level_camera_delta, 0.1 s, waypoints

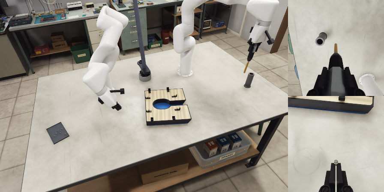R -210 819 890, 45 89 6, 14 0 -99, 2. L 661 601 1150, -6 100 1, -93 -5 -37, 29. Camera 923, -4 64 77, 100 6 0

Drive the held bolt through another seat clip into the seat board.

R499500500500500501498 L449501479502497506472
